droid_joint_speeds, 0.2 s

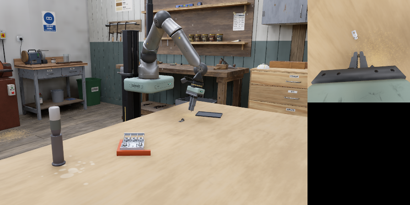R joints 39 51 30 105 -54 46 -37, 503 -191 65, -11 -21 -97, -89 46 1, 6. Torso joints 550. Base. Camera 1258 -1498 430, -60 77 -22, 79 62 0

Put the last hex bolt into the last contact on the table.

[1.14, 0.20, 0.57, 0.04, 0.32, -0.44, -1.55, 0.96, 0.001, 0.000, 0.000, 0.00]
